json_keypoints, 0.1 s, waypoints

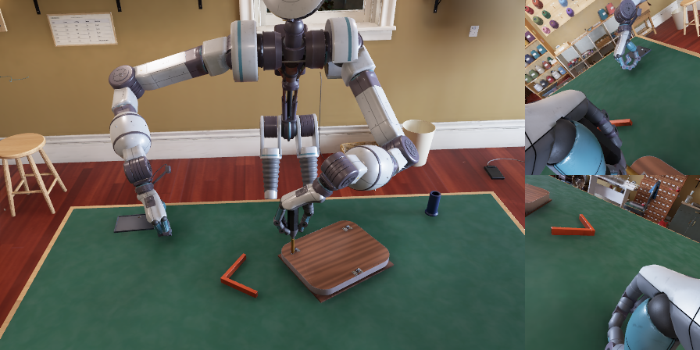R 542 -487 772, -7 22 -97, 98 21 -3, 0, tips 24 49 133, 28 65 135, 9 55 83. L 709 -44 912, 1 -5 -100, -2 100 -5, 23, tips 23 -38 153, 34 -81 154, 9 -81 154. Base. Camera 1793 -144 1795, -85 0 -53, 2 100 -3
{"right": {"points": [550.9, -512.5, 889.1, 532.5, -488.7, 772.5, 552.1, -484.5, 771.9], "thumb": [23.9, 48.9, 132.6], "index": [27.9, 64.7, 134.8], "middle": [8.5, 55.1, 82.8]}, "left": {"points": [708.1, -38.0, 1031.8, 708.5, -22.3, 911.0, 709.3, -64.8, 912.9], "thumb": [23.3, -38.1, 152.9], "index": [34.2, -81.3, 154.4], "middle": [8.8, -80.9, 153.9]}, "base": [0.0, 0.0, 0.000]}

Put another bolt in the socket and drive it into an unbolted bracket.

{"right": {"points": [550.6, -512.7, 888.1, 532.4, -488.7, 771.5, 552.2, -484.7, 771.0], "thumb": [24.0, 51.8, 131.5], "index": [27.9, 62.4, 133.8], "middle": [8.4, 54.3, 83.3]}, "left": {"points": [708.7, -37.9, 1035.3, 708.6, -28.0, 914.9, 709.1, -56.7, 915.9], "thumb": [24.2, -64.4, 143.9], "index": [31.9, -67.7, 150.3], "middle": [8.6, -68.8, 149.0]}, "base": [0.0, -0.1, -0.001]}
